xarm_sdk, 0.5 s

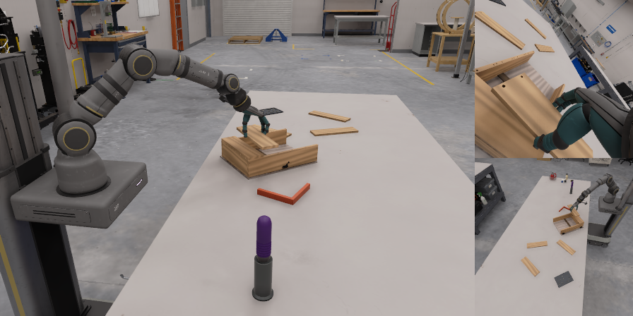R 507 395 152, 1 -3 -100, 84 55 -1, 56, tips 13 5 105, 17 74 105, 3 75 105. Base. Camera 675 -876 607, -16 90 -40, 98 18 -1
arm.set_servo_cartesian([507.3, 394.6, 151.6, -179.3, 1.7, 123.1])
arm.set_gripper_position(596)
arm.move_thumb(12.9, 5.4, 104.7)
arm.move_index(17.4, 74.2, 105.5)
arm.move_middle(3.0, 74.7, 105.3)
base.move(0.0, 0.0, 0.0)

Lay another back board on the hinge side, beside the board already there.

arm.set_servo_cartesian([507.3, 394.3, 151.9, -179.3, 1.7, 123.1])
arm.set_gripper_position(440)
arm.move_thumb(13.9, 27.2, 102.3)
arm.move_index(17.0, 60.4, 104.7)
arm.move_middle(3.2, 68.0, 104.4)
base.move(0.1, 88.4, 0.0)
